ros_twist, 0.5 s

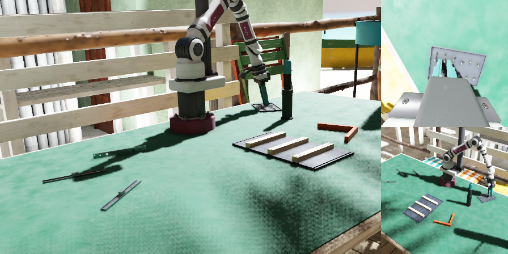R -45 442 17, 10 20 -98, 90 -44 0, 12. Camera 1165 -850 396, -78 56 -26, 60 80 -5

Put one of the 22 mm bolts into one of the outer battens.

twist: {linear: {x: 0.001, y: 0.001, z: 0.008}, angular: {x: 0.00, y: 0.00, z: 0.00}}
gripper: {position: 0.000}
